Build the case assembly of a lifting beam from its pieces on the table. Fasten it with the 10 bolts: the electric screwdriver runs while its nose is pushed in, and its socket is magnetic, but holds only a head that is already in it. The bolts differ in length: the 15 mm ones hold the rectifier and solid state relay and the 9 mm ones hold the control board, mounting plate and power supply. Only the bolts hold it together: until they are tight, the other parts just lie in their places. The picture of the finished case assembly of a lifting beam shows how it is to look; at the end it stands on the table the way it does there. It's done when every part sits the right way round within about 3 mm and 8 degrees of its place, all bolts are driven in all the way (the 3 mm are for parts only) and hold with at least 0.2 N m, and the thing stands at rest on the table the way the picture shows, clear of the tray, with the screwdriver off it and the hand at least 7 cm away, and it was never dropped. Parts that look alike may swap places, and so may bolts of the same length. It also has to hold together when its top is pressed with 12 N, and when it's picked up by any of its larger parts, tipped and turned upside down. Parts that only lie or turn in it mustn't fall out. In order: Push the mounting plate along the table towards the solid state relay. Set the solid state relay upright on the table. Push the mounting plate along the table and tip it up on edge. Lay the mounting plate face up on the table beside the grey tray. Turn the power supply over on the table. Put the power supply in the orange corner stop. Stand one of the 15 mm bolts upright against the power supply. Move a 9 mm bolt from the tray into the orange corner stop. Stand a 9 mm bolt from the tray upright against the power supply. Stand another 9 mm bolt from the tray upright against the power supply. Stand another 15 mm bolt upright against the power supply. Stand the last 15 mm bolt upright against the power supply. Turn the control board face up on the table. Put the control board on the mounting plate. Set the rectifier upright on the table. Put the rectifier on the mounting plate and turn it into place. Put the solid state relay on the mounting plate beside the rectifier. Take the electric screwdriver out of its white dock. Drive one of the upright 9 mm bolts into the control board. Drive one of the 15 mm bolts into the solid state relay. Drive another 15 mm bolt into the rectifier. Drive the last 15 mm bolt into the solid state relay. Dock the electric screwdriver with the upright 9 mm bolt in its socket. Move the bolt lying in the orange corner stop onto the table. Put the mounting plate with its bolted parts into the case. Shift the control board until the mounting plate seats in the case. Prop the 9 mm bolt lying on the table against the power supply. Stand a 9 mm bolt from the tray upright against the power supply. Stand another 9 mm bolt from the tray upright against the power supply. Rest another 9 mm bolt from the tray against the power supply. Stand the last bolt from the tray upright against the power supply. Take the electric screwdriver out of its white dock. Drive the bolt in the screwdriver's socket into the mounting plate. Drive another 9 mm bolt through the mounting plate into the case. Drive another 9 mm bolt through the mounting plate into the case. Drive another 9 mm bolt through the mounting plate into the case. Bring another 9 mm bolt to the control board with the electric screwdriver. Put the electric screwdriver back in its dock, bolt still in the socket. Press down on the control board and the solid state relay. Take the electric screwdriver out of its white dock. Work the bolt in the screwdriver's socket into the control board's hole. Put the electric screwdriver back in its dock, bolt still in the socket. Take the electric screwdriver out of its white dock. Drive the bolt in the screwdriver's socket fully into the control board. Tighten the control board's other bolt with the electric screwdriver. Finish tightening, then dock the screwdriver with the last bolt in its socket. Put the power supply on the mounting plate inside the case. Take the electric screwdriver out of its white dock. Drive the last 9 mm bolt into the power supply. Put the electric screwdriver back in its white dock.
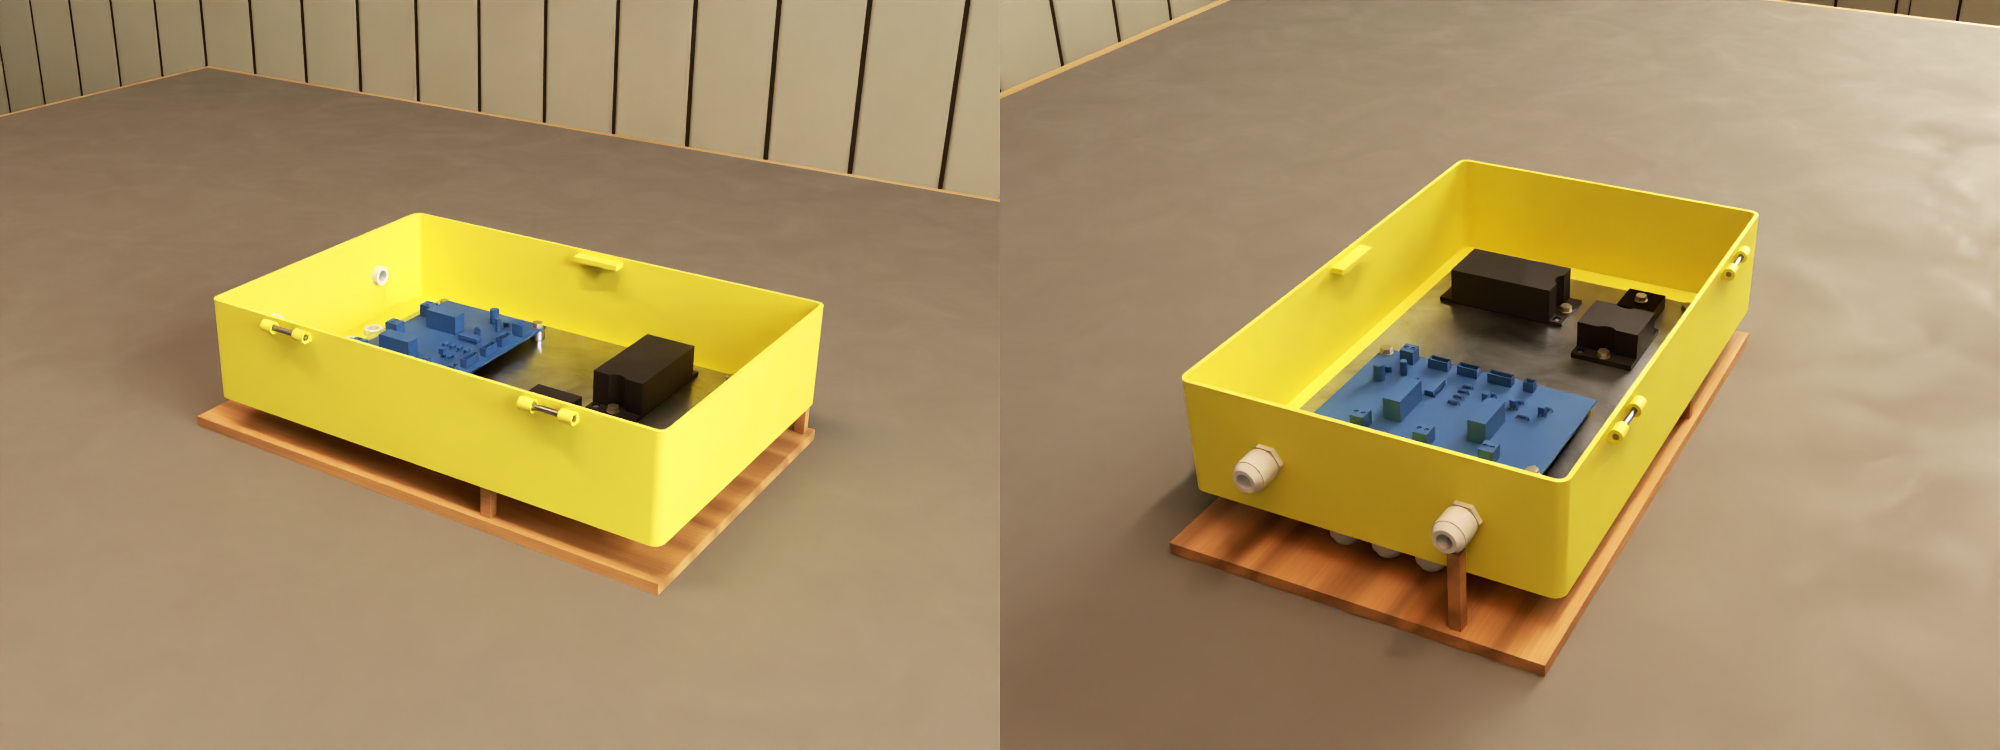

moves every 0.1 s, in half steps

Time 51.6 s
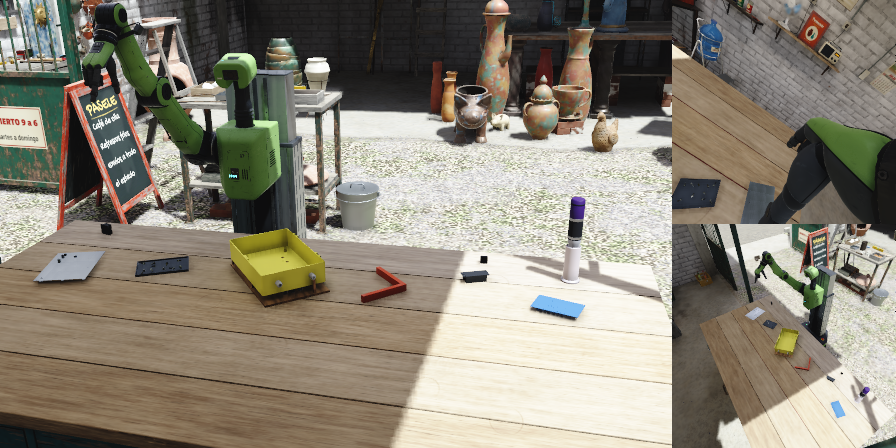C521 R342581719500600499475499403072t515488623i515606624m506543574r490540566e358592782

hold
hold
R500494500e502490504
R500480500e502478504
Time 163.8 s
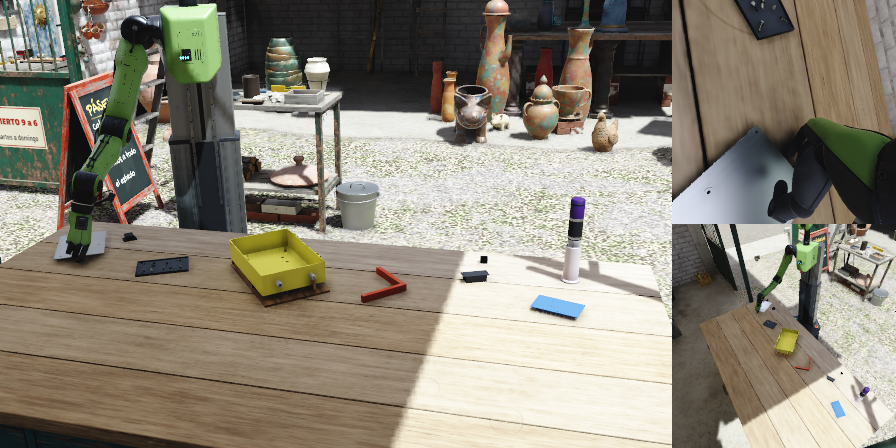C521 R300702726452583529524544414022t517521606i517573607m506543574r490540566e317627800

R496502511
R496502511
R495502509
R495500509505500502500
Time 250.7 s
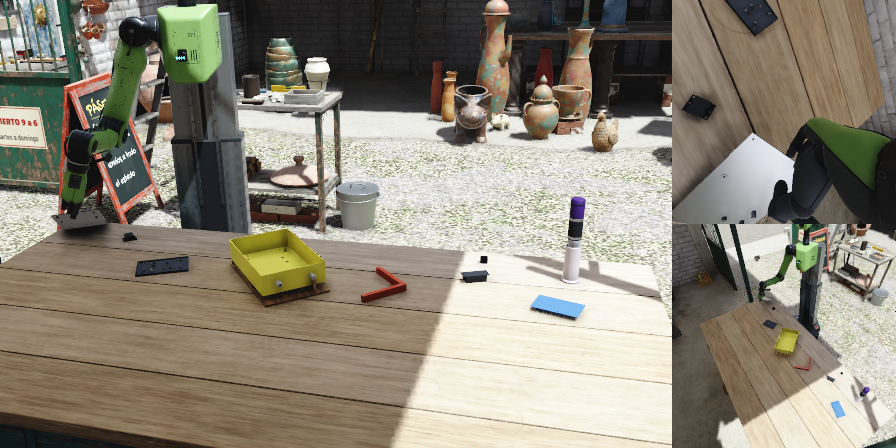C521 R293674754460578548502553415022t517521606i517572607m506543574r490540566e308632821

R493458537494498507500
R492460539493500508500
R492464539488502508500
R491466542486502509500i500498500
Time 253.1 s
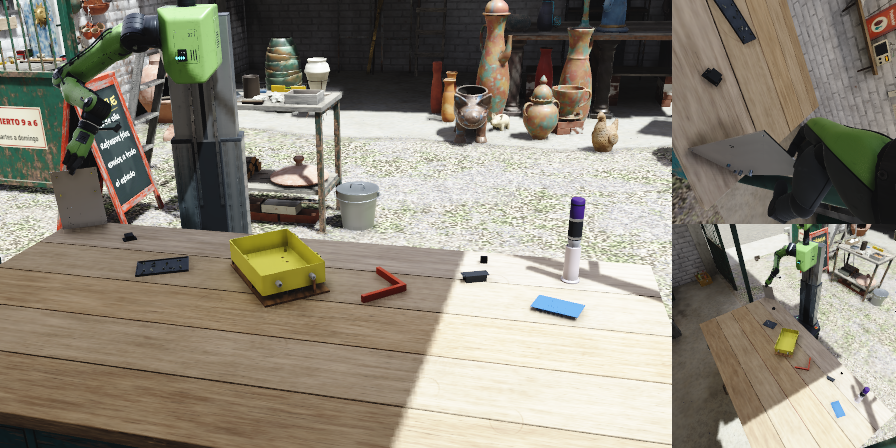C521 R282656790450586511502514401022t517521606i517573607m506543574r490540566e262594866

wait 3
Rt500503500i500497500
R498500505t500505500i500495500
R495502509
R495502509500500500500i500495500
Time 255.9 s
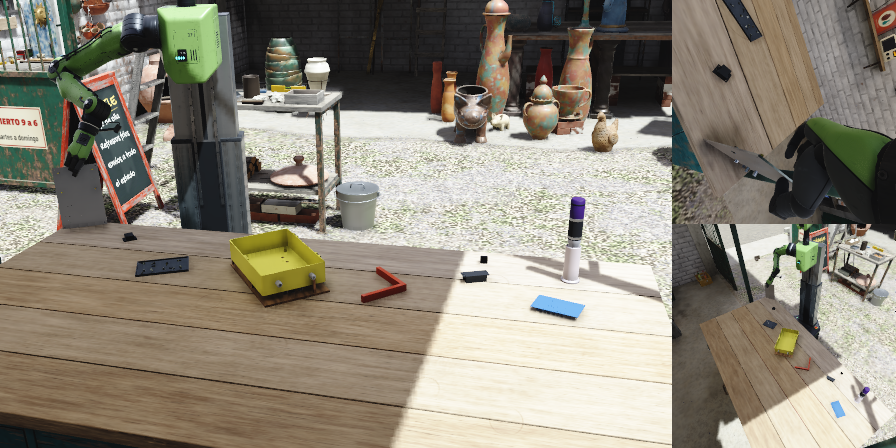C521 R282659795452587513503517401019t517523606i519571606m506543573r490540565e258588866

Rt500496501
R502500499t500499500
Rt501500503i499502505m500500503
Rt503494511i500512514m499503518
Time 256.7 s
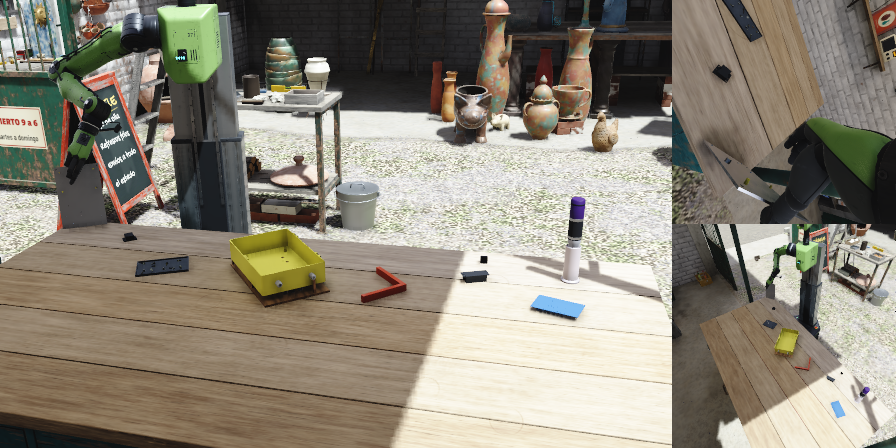C521 R282659795452587513503517401087t515493624i520603625m505586625r490540566e259588866

Rt500494499i504503500m501520501
Rt500497499m500509499
hold
Ri500501500
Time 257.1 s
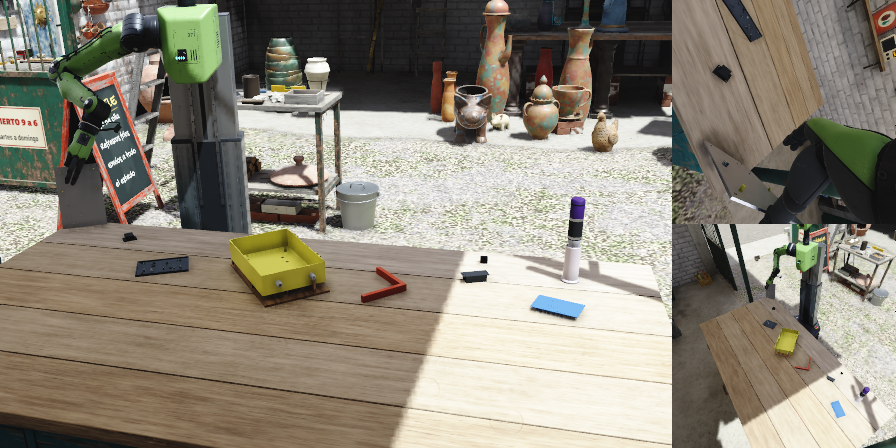C521 R282659795452587513503517401096t515486622i524605625m506605626r490540566e259588866

R508494489498500501500
R518486472495500503500t500502500
R519486460495500503500t500503501
R510492460495500504500
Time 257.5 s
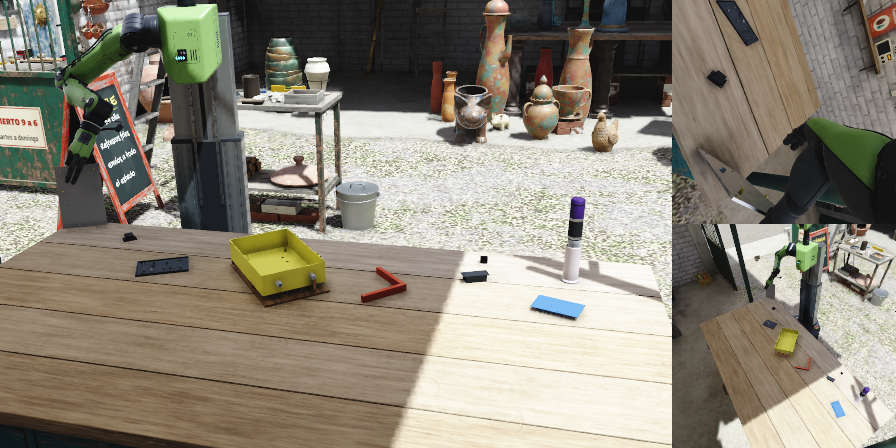C521 R284657790451587511503514401096t515486622i524606624m506606625r490540566e264597868

R503498463t501503501
R499500470499500503500t501508503i500496501m500498500
R498500487i500492501m500495500
R499500507t500505501i500491501m500493500
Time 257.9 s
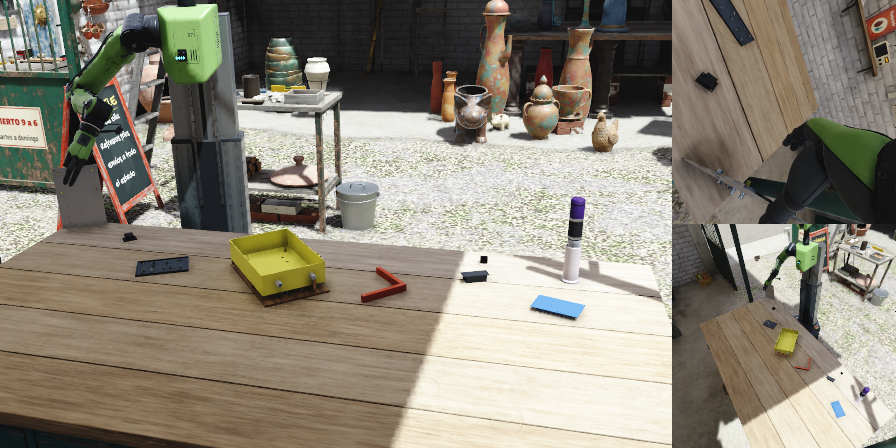C521 R285657785450586510502513401096t515492624i524601625m506604625r490540566e270606867

R500498518t500501500i500488500m500488500
R500500522501500497500t500499500i500488500m500488500
R500500522t500498500i500489500m500488500
R500500520i500488500m500488500
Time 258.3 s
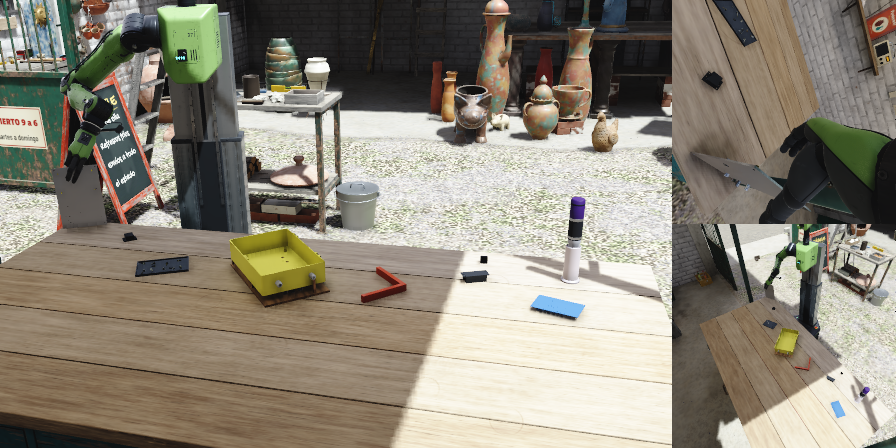C521 R284657789451586511502514401081t515492624i524586625m506590625r490540566e266600868

R501500515502500499500i500488500m500488500
R502500513i500488500m500488500
R501500511i500488500m500488500
R502500508i500492500m500488500
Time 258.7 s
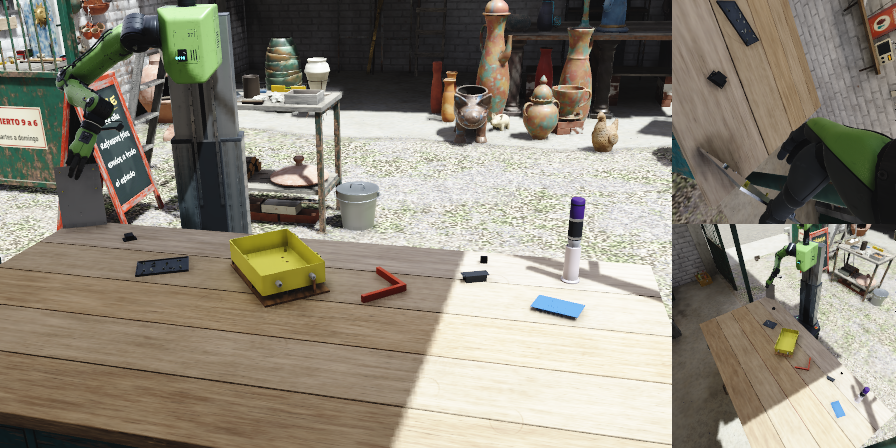C521 R284657792451587512503515401066t515491624i524571626m506574625r490540566e263596868

R500500504500500500500i500494500m500495500
Rm500495500
Rt500507502i499497499m500498499
Rt500522503i499492497m500492497r500500498
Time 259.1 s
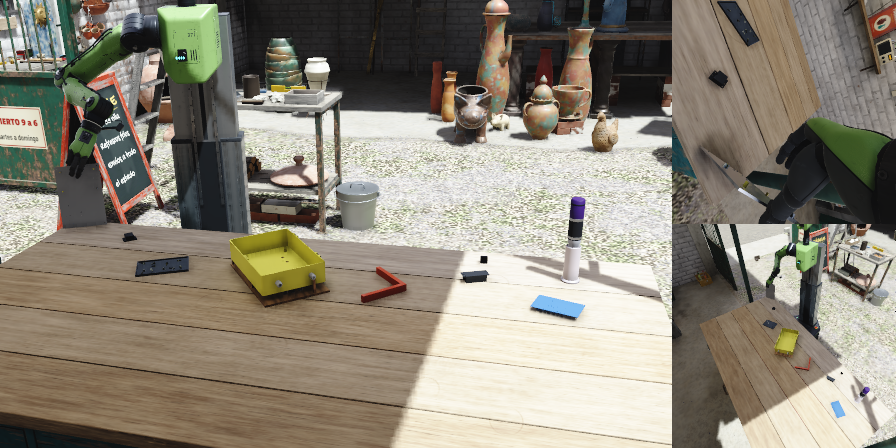C521 R284657792451587512503515401059t515492624i524565625m506567625r490540566e263595868

Rt501533503i498487496m500489495r500500497
Rt502542498i498484494m500485493r500500497
Rt502532496m500490495r500500497
R503500501t502525491i499488496m499488497r500500497
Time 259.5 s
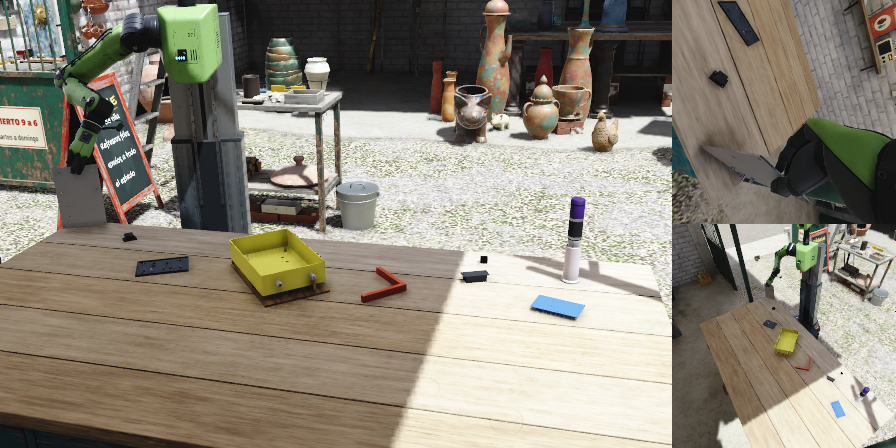C521 R284657792451587512503515401007t516530626i522550620m506553619r490540563e263595868

R503500501t502518488i498488499m499484499
Rt503521486i495480495m498480496r500501497
Rt503524487i496483495m499484496
R500500500t502524489i498487494m499489495r500501497
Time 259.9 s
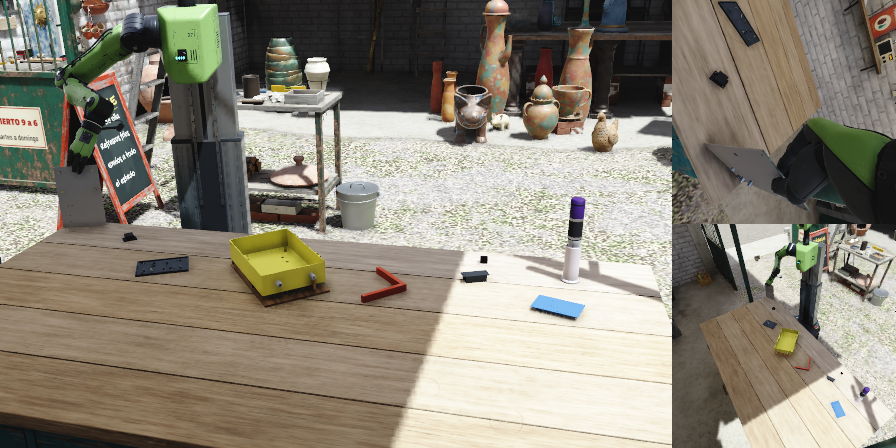C521 R285657792452587512503515401000t517530623i521541622m505541621r490541559e263595868

R500500500t501519493i498493497m499495497
Rt499511496i499498498m500498499r500501498
Rt499505499i500499500m500500501
Rt498500500i500501501m500501501r500501499
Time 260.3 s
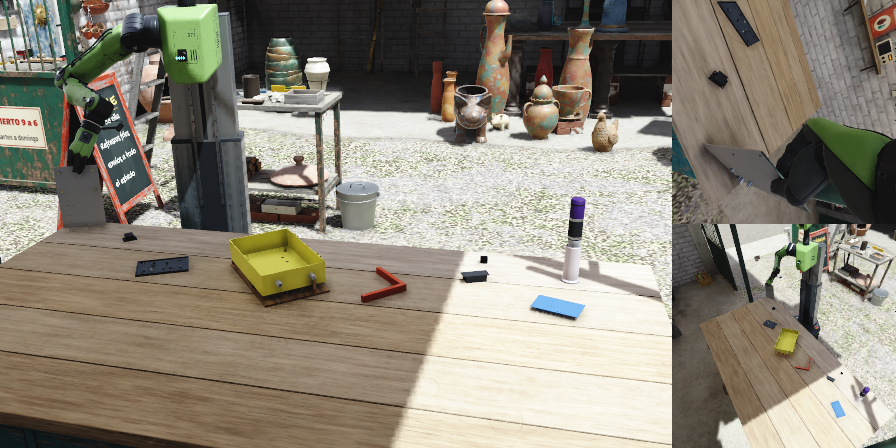C521 R284657792451587512503515401000t517528623i521541622m506541622r490542556e263595868

Rt499514496i499496498m499497498r500501501
Rt501527489i496490494m498491493r500500501
Rt503532486i495488493m498489491
Rt503533486r500500499
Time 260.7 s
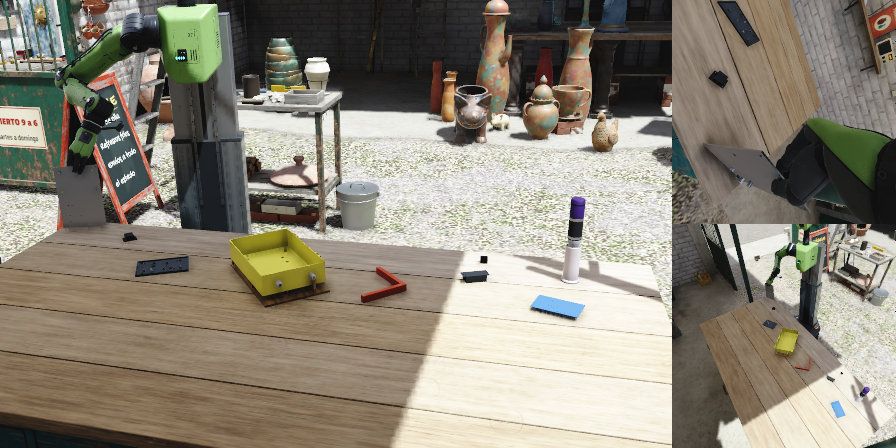C521 R284657792451587512503515401000t516529623i522541622m506541622r490542557e263595868

Rm498488491
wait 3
Rt503531487i495487493
Rm498487490
R501500502
R501496502i495487492
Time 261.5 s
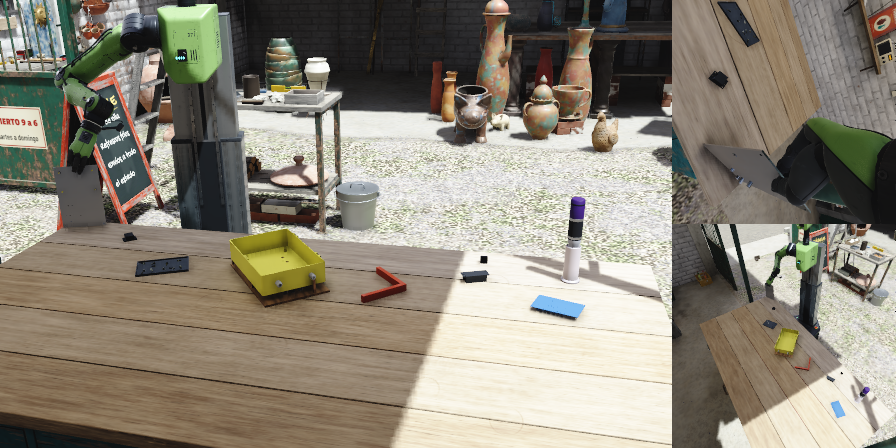C521 R284657792452587512503515401000t516530623i521541622m505541622r490543556e263595868

R501492502m498486489
R501488502t502530487i495486492
R503482501498500501500
R504472500496500502500t502529488i494485491
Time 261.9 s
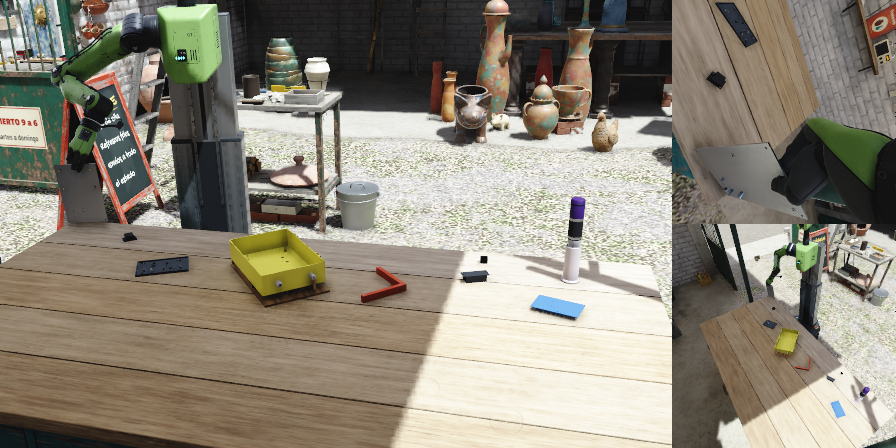C521 R284654792451587511503514401000t517530623i522542623m505540621r490543556e261592866

R504470500501504506500i494485491
R504474498511510515500
R505480497516512515500t501529488
R508486498511508508500m498487489
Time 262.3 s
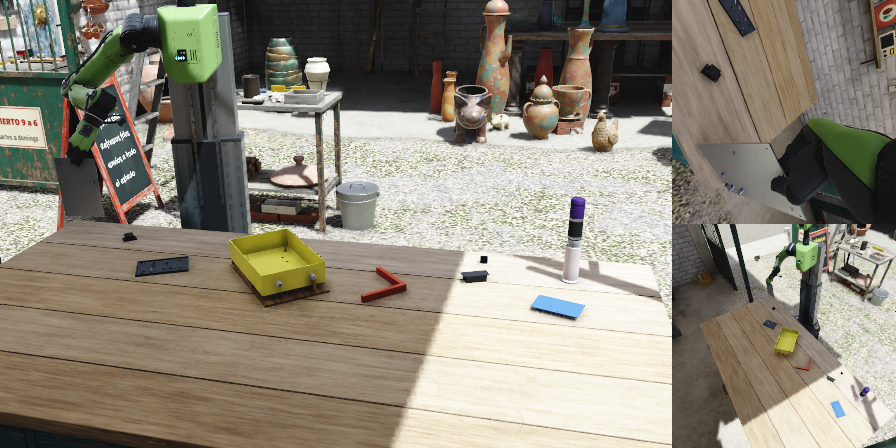C521 R285649792446582519495520402000t517530623i522542623m505540621r490543556e268603866

Ri494484490
R500498500
Rm498486488
Ri494484490
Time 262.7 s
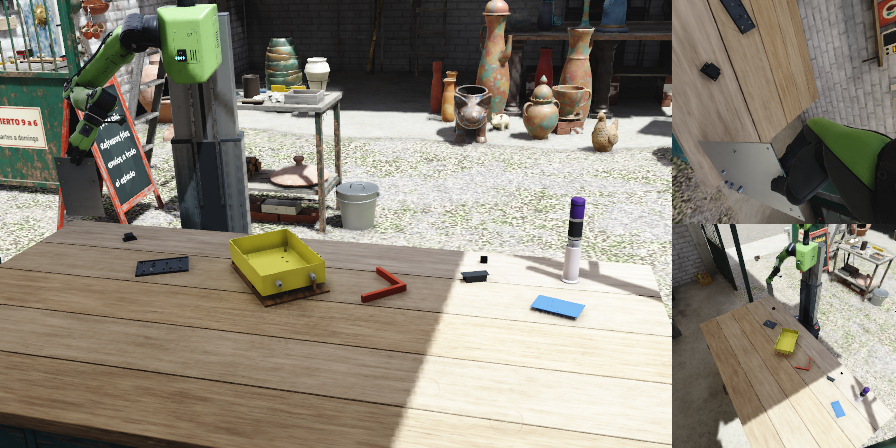C521 R284649792445581520495520402000t517530623i522542623m505539621r490543556e269605866

hold
hold
Rt500529488
Ri493483489
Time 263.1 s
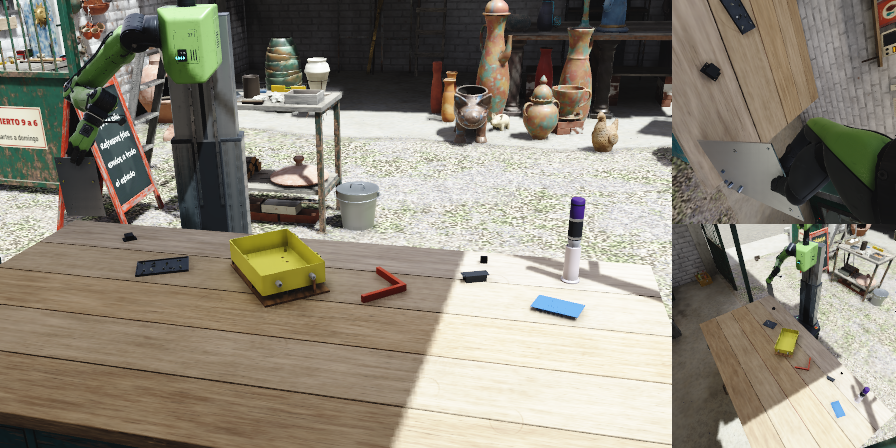C521 R285649792445581520495520402000t517530623i522542623m505539620r490543556e269605866

hold
hold
hold
hold
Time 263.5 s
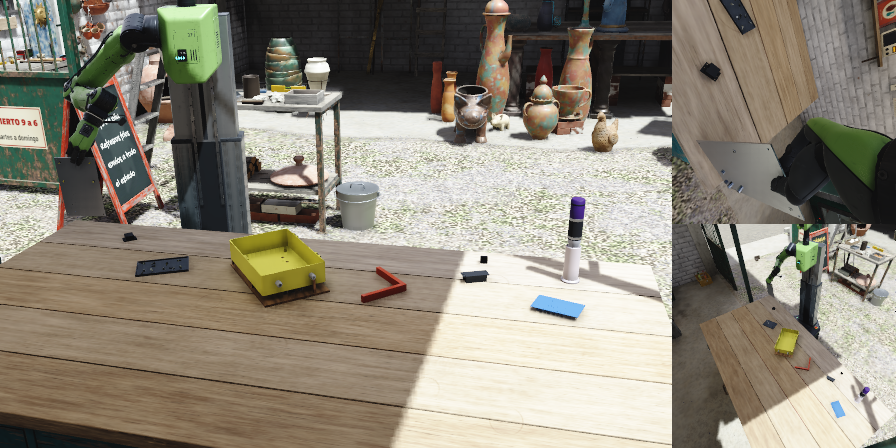C521 R285649792445581520495520402000t517530623i522541622m505539620r490543556e269605866

Rm498486488
Ri493483489
hold
hold
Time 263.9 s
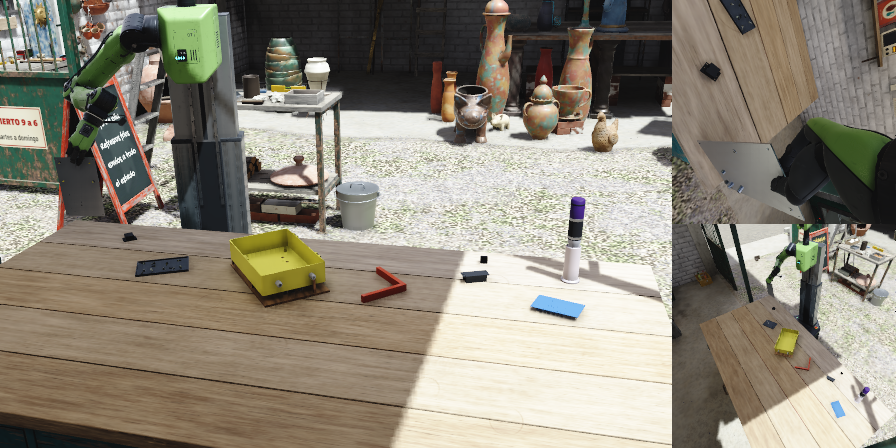C521 R285649792445581520495520402000t517530623i522541622m505539620r490543556e269605866

Ri493482489
hold
Rt500528488i493482488
Rt500529488m498486487
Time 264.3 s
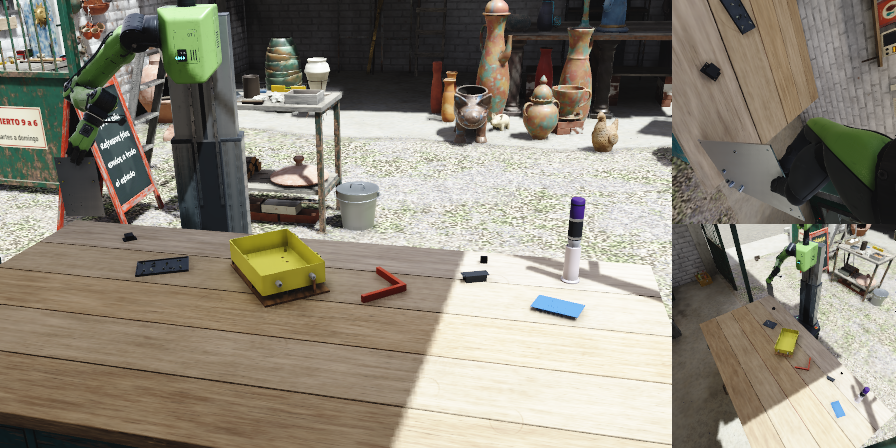C521 R285649792445581520495520402000t517529623i521541622m505539620r490543556e269605866

hold
Rm498486488
hold
hold
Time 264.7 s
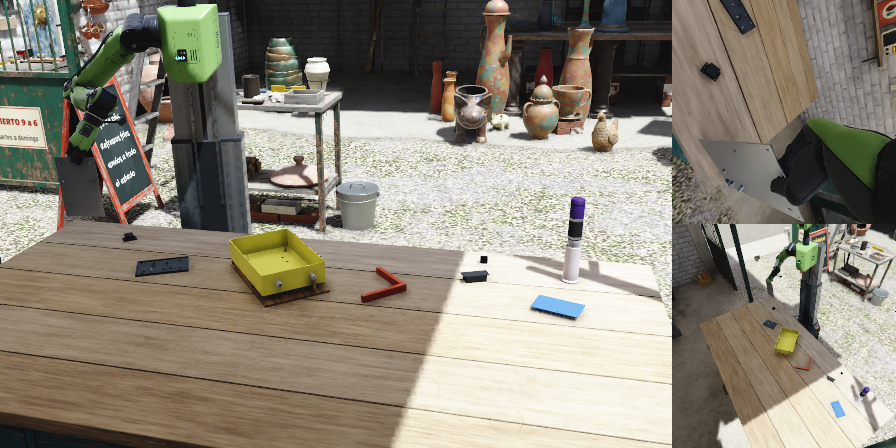C521 R285649792445581520495520402000t517529623i521540622m505538619r490543556e269605866

hold
Ri493482488
hold
hold
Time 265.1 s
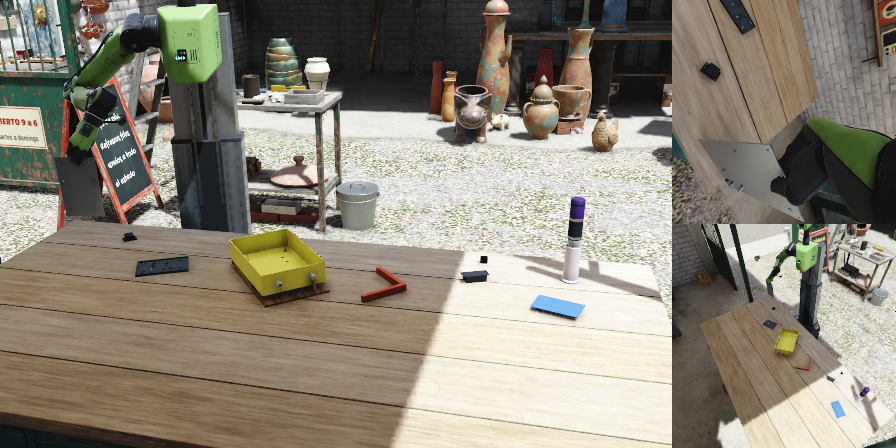C521 R285649792445581520495520402000t517529623i521540622m505538620r490543556e269605866

Rm498487489
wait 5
Rt499529488
hold
hold
hold
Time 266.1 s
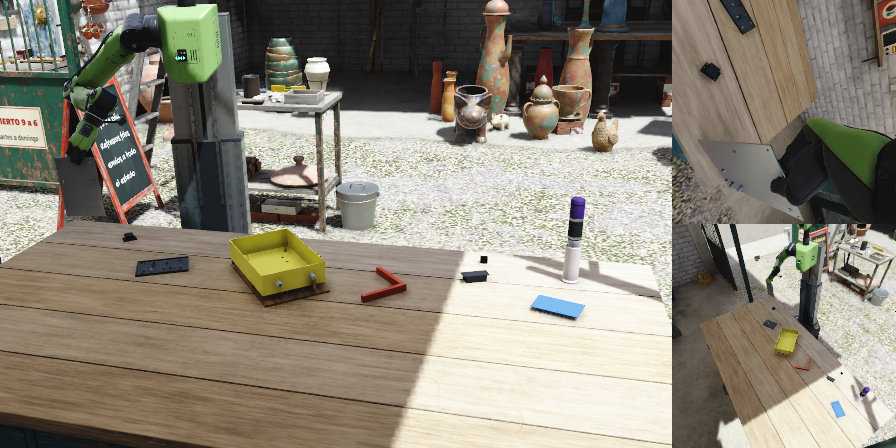C521 R285649792445581520495520402000t517529623i521540622m505538620r490543556e269605866

hold
hold
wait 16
Rm498487490
hold
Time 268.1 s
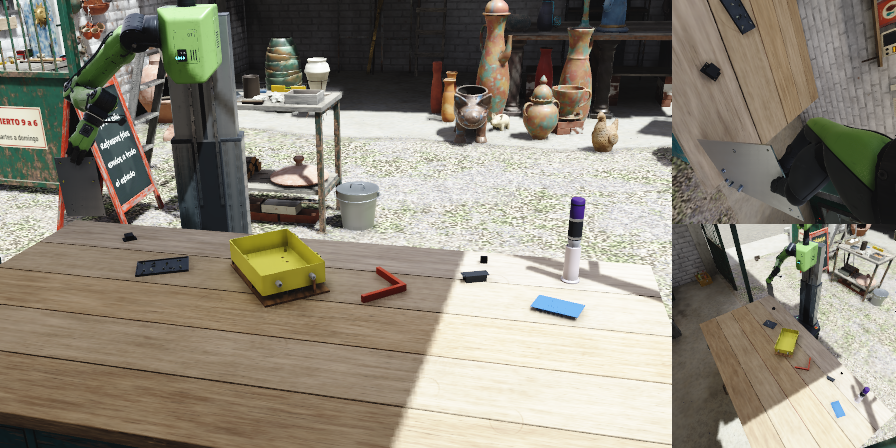C521 R285649792445581520495520402000t517529623i521540622m505538620r490543556e269605866

hold
Rt499530488
hold
hold
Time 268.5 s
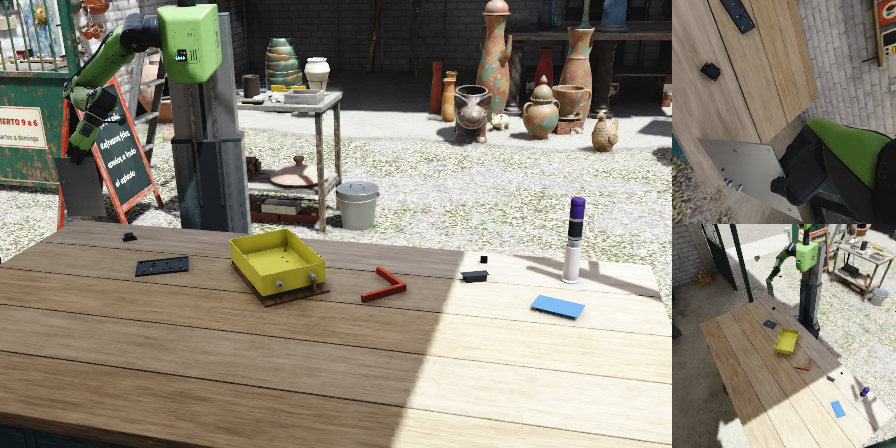C521 R285649792445581520495520402000t517529623i521540622m505538620r490543556e269605866

hold
hold
hold
hold
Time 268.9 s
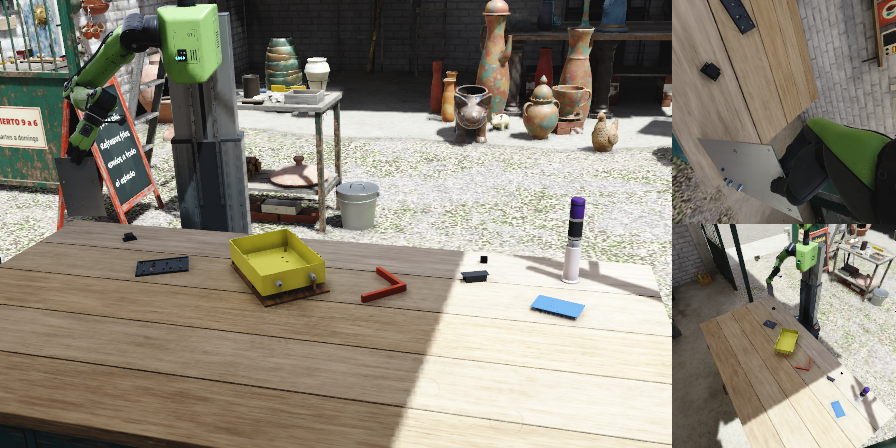C521 R284649792445581520495520402000t517529623i521540622m505538620r490543556e269605866

hold
hold
hold
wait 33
R503492501
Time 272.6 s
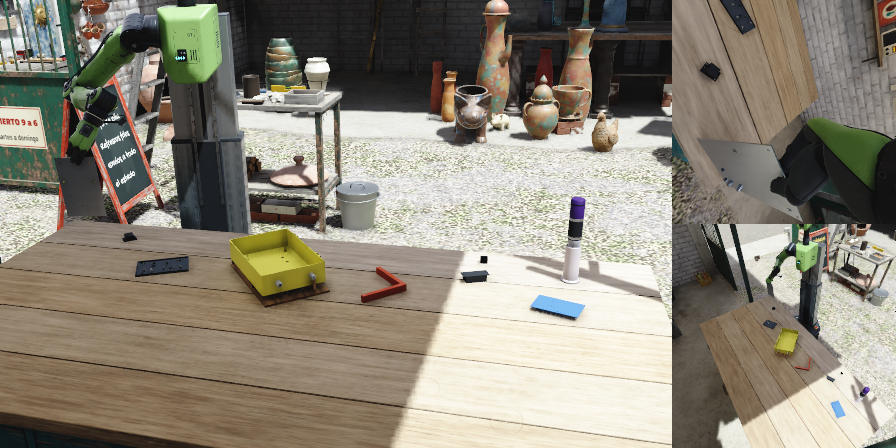C521 R284649792445581520495520402000t517529623i521540622m505538620r490543556e269605866

R503482501e500486500
R503466501e500468500
R503450501e503452501
R503440501e503442501
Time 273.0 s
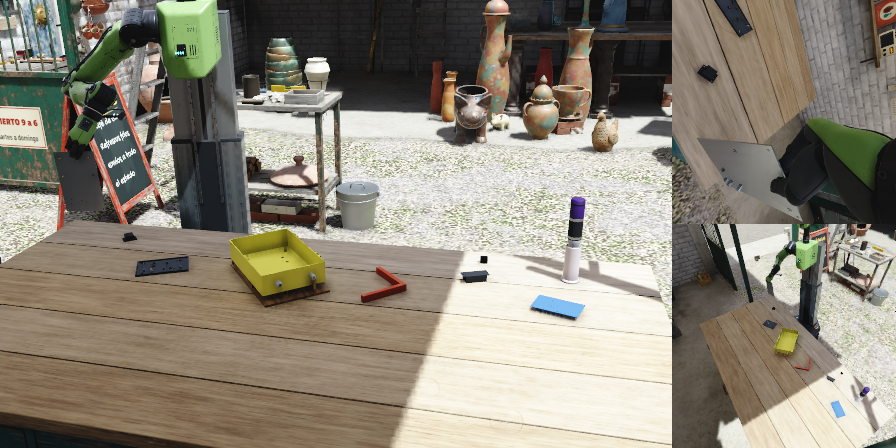C521 R285643792445581520495520402000t517529623i521540622m505538620r490543556e269599866

R502434499e503436501
R502432499e505432502
R502436499e509432505
R503442501e511436508
